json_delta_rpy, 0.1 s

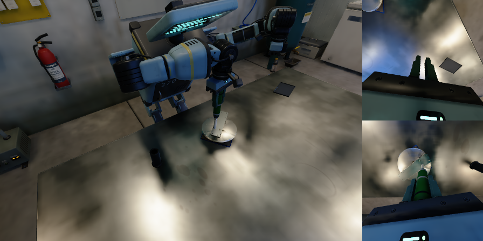R 464 0 233, -1 0 -100, 20 -98 0, 29. L 410 371 266, 0 1 -100, -57 82 0, 12. Base. Camera 894 -411 674, -65 35 -68, 52 85 -5

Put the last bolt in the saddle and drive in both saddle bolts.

{"right": {"grip": 0.00}}
